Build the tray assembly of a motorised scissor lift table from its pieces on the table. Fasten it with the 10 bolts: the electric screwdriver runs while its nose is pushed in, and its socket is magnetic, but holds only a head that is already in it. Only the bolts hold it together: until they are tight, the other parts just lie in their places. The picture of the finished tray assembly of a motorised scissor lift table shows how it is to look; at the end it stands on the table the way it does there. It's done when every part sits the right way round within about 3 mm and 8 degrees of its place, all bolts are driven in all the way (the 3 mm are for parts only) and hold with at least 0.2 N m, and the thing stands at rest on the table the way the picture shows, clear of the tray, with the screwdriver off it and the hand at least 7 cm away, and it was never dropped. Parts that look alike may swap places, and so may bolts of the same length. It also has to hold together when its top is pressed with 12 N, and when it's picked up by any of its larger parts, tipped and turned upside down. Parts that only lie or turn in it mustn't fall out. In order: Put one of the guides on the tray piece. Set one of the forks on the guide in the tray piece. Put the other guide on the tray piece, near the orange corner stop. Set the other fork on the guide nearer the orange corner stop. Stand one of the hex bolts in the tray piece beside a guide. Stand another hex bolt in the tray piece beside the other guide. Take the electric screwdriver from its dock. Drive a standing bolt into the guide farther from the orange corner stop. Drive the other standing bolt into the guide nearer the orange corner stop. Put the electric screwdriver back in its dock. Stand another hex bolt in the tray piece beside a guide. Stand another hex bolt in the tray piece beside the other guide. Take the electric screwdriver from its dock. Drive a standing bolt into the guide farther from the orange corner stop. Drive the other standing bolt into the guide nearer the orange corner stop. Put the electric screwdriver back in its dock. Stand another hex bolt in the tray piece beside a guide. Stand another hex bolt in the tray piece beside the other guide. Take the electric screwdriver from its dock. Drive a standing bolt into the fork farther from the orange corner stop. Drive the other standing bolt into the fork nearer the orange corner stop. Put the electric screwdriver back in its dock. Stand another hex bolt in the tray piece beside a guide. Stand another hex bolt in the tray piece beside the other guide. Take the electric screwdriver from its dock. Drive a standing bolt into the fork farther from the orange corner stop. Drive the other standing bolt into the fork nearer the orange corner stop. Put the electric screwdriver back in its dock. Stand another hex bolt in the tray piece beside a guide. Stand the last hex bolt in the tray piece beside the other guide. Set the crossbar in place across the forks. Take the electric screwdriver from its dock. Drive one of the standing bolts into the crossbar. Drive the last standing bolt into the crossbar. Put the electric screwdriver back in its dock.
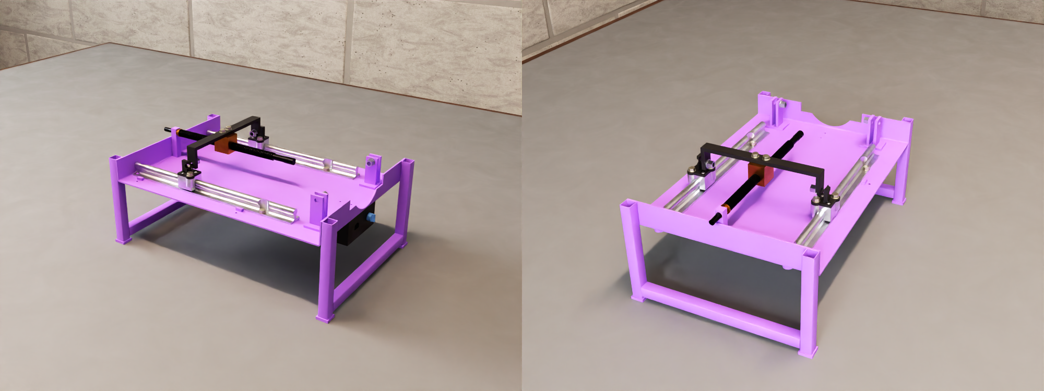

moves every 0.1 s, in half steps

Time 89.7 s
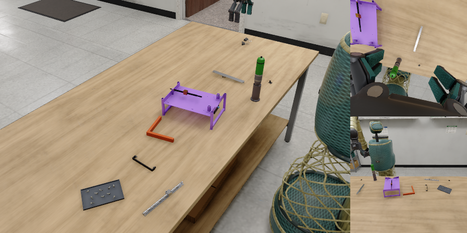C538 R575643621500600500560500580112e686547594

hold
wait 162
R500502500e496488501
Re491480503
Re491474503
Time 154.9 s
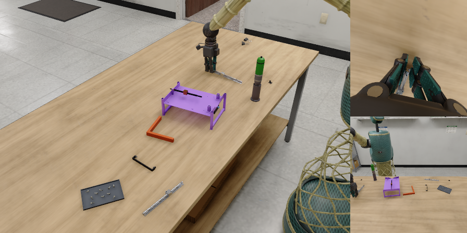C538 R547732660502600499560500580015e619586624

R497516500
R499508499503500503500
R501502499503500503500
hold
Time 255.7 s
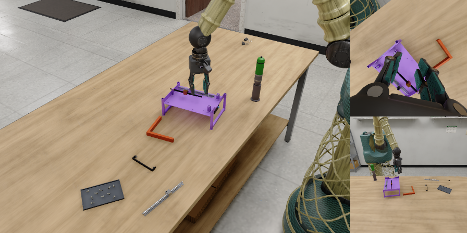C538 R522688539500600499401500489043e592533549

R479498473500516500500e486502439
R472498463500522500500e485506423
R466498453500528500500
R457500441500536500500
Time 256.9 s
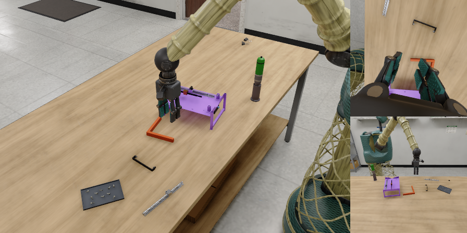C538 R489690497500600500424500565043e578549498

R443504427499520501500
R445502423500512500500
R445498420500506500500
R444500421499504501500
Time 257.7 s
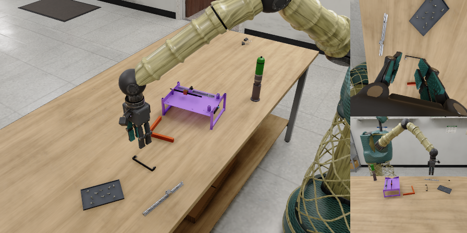C538 R464691463500600500430500571043e567571479

R463500444
R468500456
R475500466
R482498476
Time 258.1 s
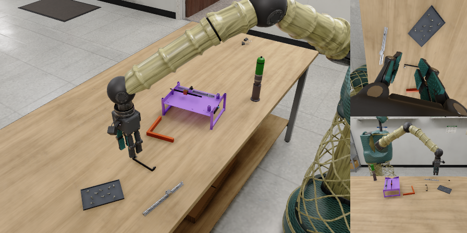C538 R457691454500600500430500571043e563580475

R488498484
R495498491
hold
R500498500
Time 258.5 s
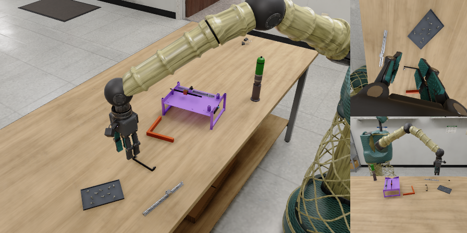C538 R455691452500600500430500571043e562582474

hold
hold
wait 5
R503500500
hold
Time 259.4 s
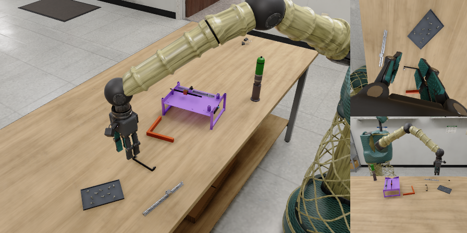C538 R455691452500600500430500571043e562582474

R503498503 B501500500
B502500500
R503498503 B502500500
R504498504 B503500500
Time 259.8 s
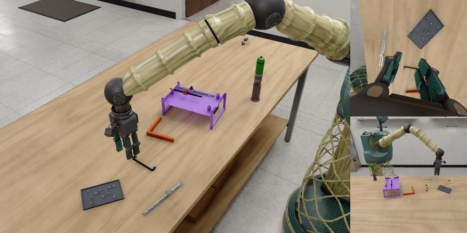C538 R455691452500600500430500571043e562581474

R506498506 B503500500
R506498503 B503500500
R506498506 B504500500
R507498507 B504500500
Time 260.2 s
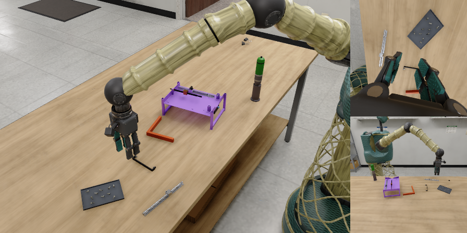C538 R455691452499600500430500571043e561580473

R507500507 B505500500
R507498507 B505500500
R508498509 B505500500
R510498510 B506500500
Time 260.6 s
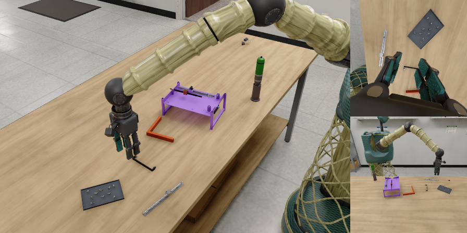C538 R456691452500600500430500571043e561578472

R510498510 B507500500
R508498509 B507500500
R508498511 B507500500
R510498513 B508500501
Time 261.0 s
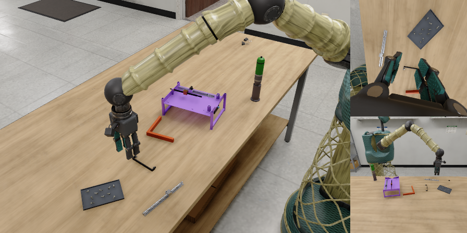C538 R455691452499600500430500571043e560576471

R511498514 B508500501
R512500513 B508500500
R512498516 B509500500
R511496514e509490497 B509500500
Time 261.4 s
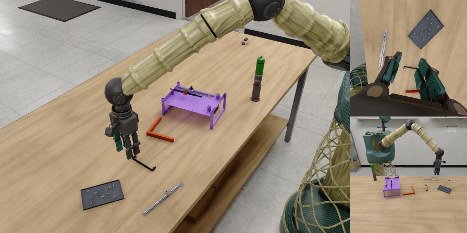C538 R455691452499600500430500571043e558573469

R512500513 B510500500
R514500514 B510500500
R514498517 B510500500
R515498519 B511500500
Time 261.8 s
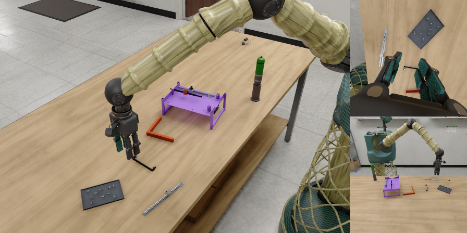C538 R456691452499600500430500571043e557571466

R514498517 B511500500
R512498516 B511500500
R515498519 B512500500
R517498520 B513500500
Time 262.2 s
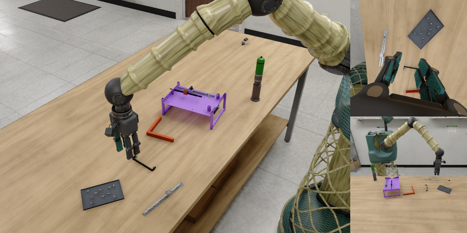C538 R456691452499600500430500571043e556568464

R515498519 B513500501
R517498517 B513500501
R518498522 B513500500
R518498524 B513500500
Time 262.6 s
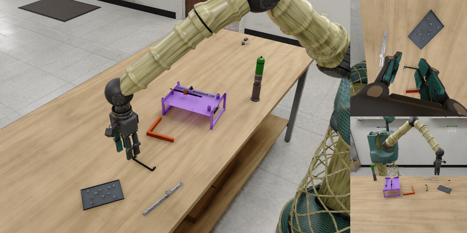C538 R456691452499600500430500571043e554564461

R517498523 B513500500
R518500522 B514500500
R518500522 B514500500
R517498523 B515500500
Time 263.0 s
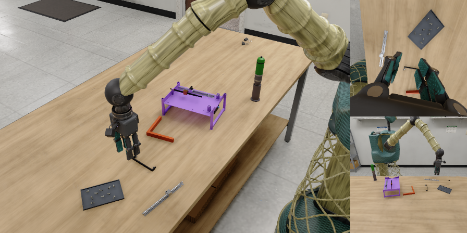C538 R456691451499600500430500571043e551561459

R518496524 B515500500
R519500523 B515500501
R519500523 B515500501
R519498526 B515500500
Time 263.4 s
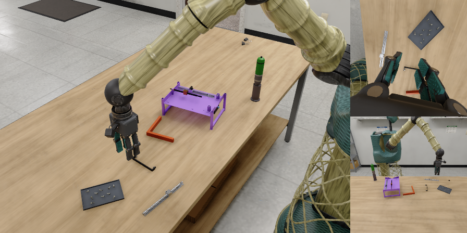C538 R456691451499600500430500571043e549558457

R519498526e510488507 B516500500
R519498526 B516500500
R519498523 B516500500
R521498527 B516500501
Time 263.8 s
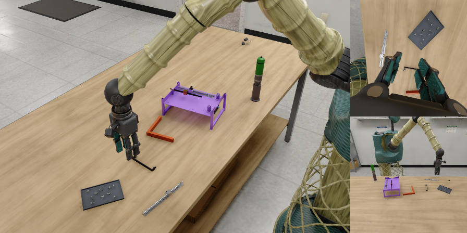C538 R456691451499600500430500571043e547555454

R522498529 B516500500
R519500526 B516500500
R519500526 B517500500
R519500526 B517500500
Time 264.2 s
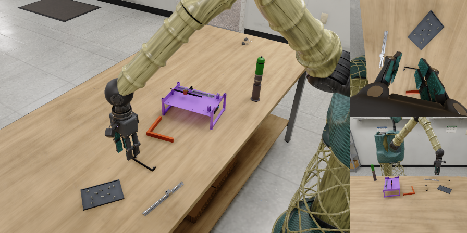C538 R456691451499600500430500571043e544552452

R521498527 B517500501
R521496527 B517500501
R524498527 B517500500
R522498529 B517500500
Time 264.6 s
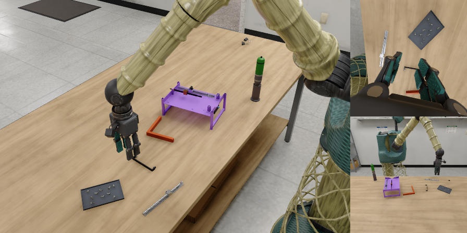C538 R456691451499600500430500571043e541548449

R521500527 B517500500
R521500527 B518500500
R522498529e510490507 B518500500
R521498527 B517500501
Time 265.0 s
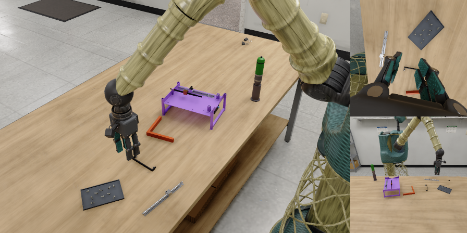C538 R456691451499600500430500571043e538546446

R524498527 B517500501
R522498529 B517500500
R519498529 B518500500
R519500526 B518500500
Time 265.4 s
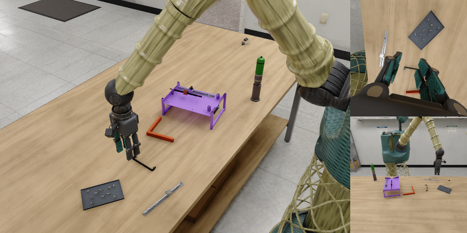C538 R456691451499600500429500571043e535543444

R522500526 B518500500
R522498529 B517500500
R521498530 B517500500
R522500529 B517500501
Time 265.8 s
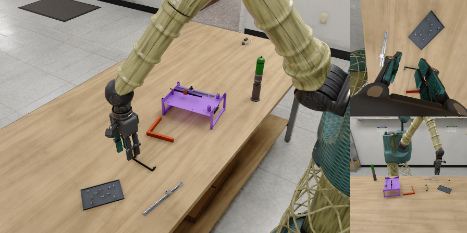C538 R456691451499600500430500571043e532541442

R521500524 B518500501
R521500524 B517500500
R522498529 B517500500
R521498530 B517500500
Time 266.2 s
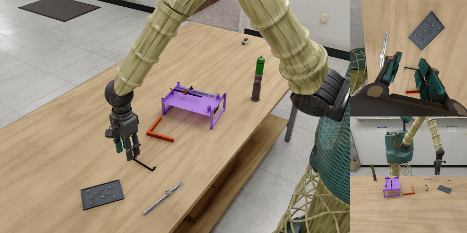C538 R456691450499600500429500571043e529539440

R521498527 B517500500
R519498526 B517500501
R519498526 B517500501
R521500527 B516500500
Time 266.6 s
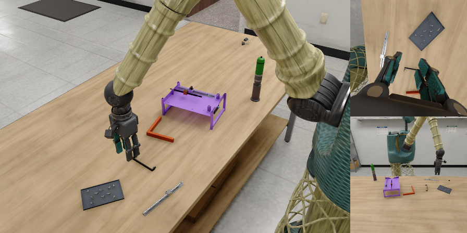C538 R456691450499600500429500571043e527537438

R521500527 B516500500
R521498524 B516500500
R519498523 B516500500
R519498526e505494509 B516500500
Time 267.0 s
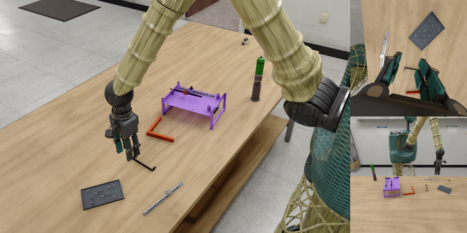C538 R456691450499600500429500571043e524535437

R519500526 B515500500
R518500524 B515500500
R518498524 B515500501
R518498524 B516500501
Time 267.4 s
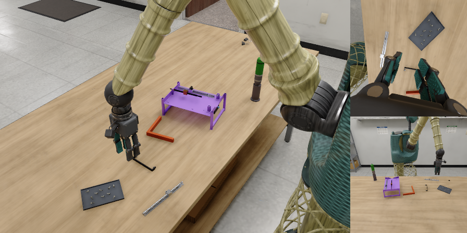C538 R456691450499600500429500571043e522534434

R519500523 B515500500
R518500522 B514500500
R517498523 B514500500
R517498523 B514500500
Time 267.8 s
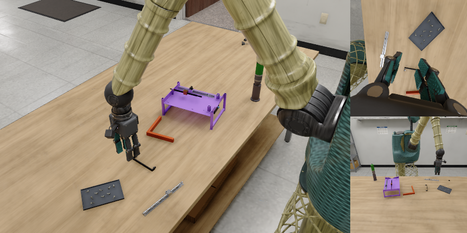C538 R456691450499600500429500571043e519533433

R518500522 B514500500
R517500520 B514500500
R515498522 B513500500
R515498522 B512500501
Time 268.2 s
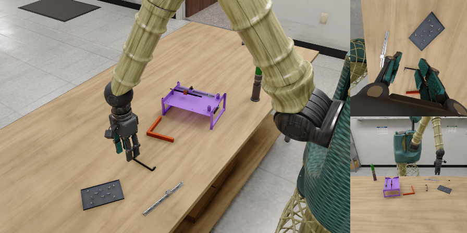C538 R456691450499600500429500571043e517532432

R517498520 B512500501
R515500519 B512500500
R515500519 B512500500
R512498519 B512500500
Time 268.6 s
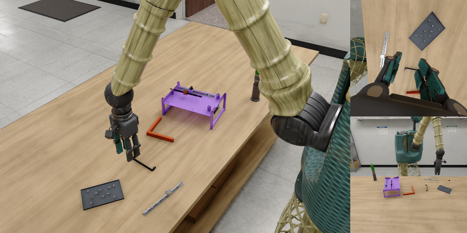C538 R456691449499600500429500571043e516531431

R514498517 B512500500
R514500517 B511500500
R512500516 B510500500
R512498516 B510500500
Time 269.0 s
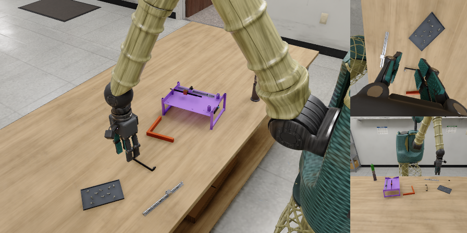C538 R456691449499600500429500571043e514530429

R512498516 B510500500
R512498516 B509500500
R511500514 B509500500
R510500513 B509500501
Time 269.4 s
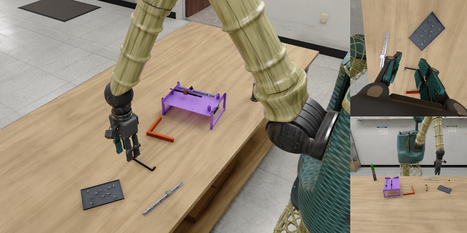C538 R456691449500600500429500570043e513530429

R510500510 B508500501
R511498512 B507500500
R510498513 B507500500
R508498511 B507500500
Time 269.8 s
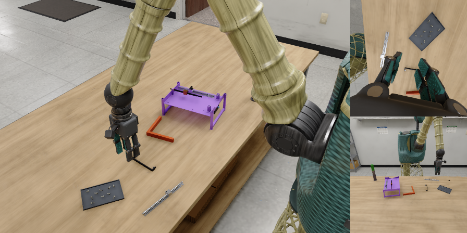C538 R456691449499600500429500570043e512529428

R508500509 B507500500
R508500509 B506500500
R508500509 B505500500
R507498510 B505500500
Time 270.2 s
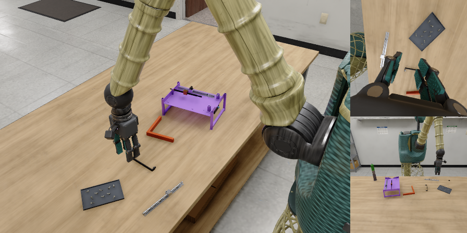C538 R456691449500600500429500571043e511529427

R505498509 B505500500
R506500506 B505500500
R506500506 B504500500
R504498504 B503500500
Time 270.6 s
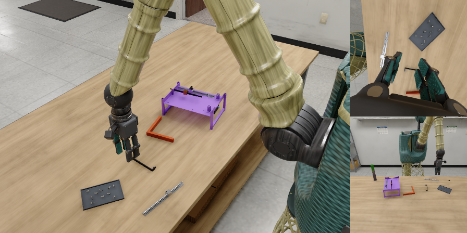C538 R456691449500600500429500570043e510529427

R504498504 B503500500
R504500504 B503500500
R503500503
B501500500
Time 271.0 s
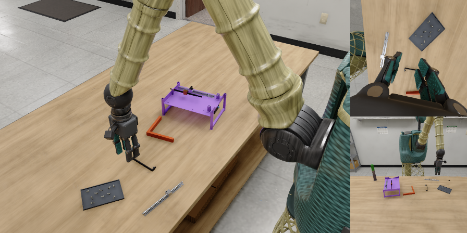C538 R455691449500600500429500570043e510529426

R504498501
B501500500
hold
hold
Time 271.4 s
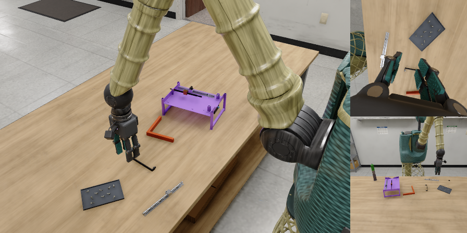C538 R456691449500600500429500570043e510529426

hold
hold
hold
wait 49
R500498497 B500500499
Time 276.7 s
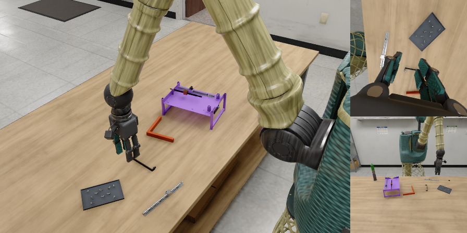C538 R456691449500600500429500570043e510529426

hold
R500500497 B500500497
R500500494 B500500496
R500500494500498500500 B500500496
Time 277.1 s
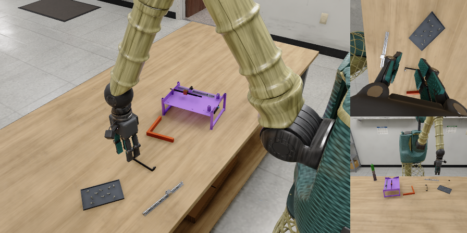C538 R456691449500600500430500571043e510529426

R497498491 B500500495
R497498489500498500500 B500500494
R497500489 B500500493
R497500486500498500500 B500500492
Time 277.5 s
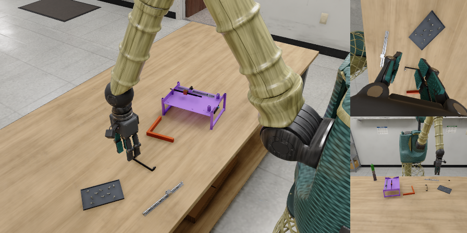C538 R456691450500600500430500571043e510529427

R495498483500496500500 B500500491
R495498480 B500500491
R493498479500496500500 B500500490
R493498476 B500500489
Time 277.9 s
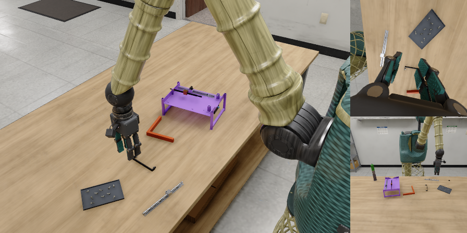C538 R456691451500600500430500571043e511529428

R493500476499496501500 B500500488
R492500474499496501500 B500500488
R492498472500496500500 B500500487
R492498469500494500500 B500500486
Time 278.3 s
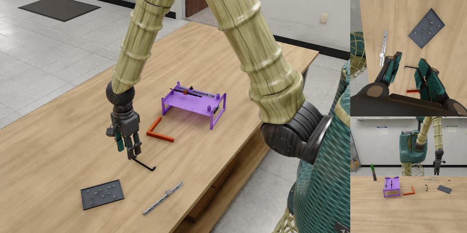C538 R457691452500600500431500572043e511529430

R491500467500494500500 B500500485
R491500467500494500500 B500500484
R489500466500494500500 B500500484
R489498463500494500500 B500500484
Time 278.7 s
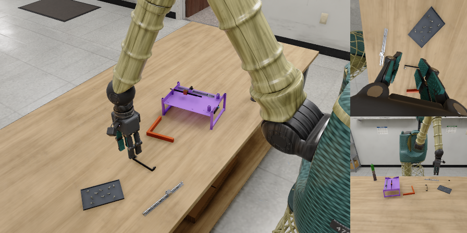C538 R457691453500600500431500572043e512529431

R488498459499494501500 B500500483
R488498459499494501500 B500500482
R487498460500494500500 B500500481
R487500457500492500500 B500500481
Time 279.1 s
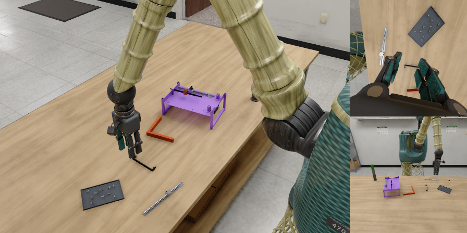C538 R457691454500600500431500573043e513529432

R487500454500492500500 B500500481
R485498453500492500500 B500500480
R487498454499492501500 B500500479
R487500452499492501500e495502474 B500500479
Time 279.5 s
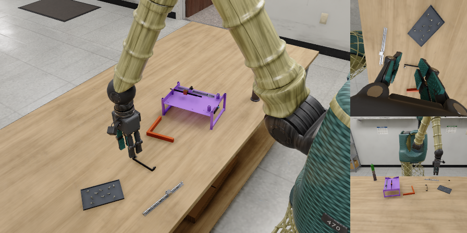C538 R457691454499600500431499572043e514529434

R485500450500492500500 B500500479
R483500447500492500500 B500500478
R484498449499492499500 B500500477
R484498449497492500500 B500500477
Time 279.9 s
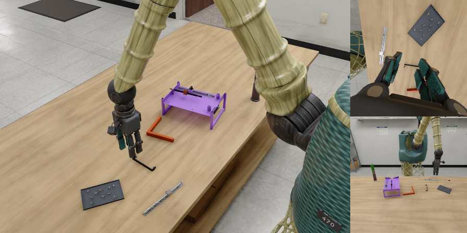C538 R458691454500600500431500573043e515530434

R484500446499492501500 B500500477
R483500444500490500500 B500500477
R481498443500490500500 B500500476
R481498443499490501500 B500500476
